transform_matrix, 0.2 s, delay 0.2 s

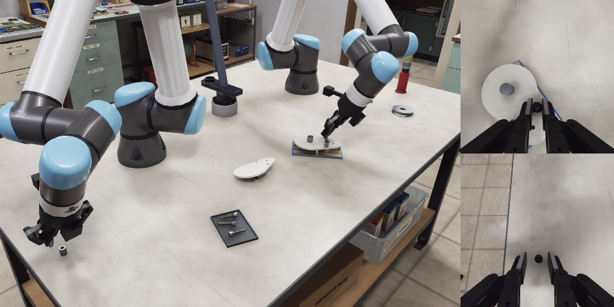R 307 -792 62, -50 0 -87, 0 100 0, 32. L 438 37 65, -50 -1 -87, 0 100 -1, 13. Camera 1019 -997 628, -61 62 -50, 71 70 0
right matrix: -0.866 0.003 -0.500 0.307 0.004 1.000 0.000 -0.792 0.500 -0.002 -0.866 0.062; gripper: 0.032
left matrix: -0.866 -0.004 -0.500 0.438 0.000 1.000 -0.007 0.037 0.500 -0.006 -0.866 0.065; gripper: 0.013

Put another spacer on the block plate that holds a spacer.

left matrix: -0.867 -0.004 -0.499 0.438 0.000 1.000 -0.007 0.037 0.499 -0.006 -0.867 0.060; gripper: 0.000
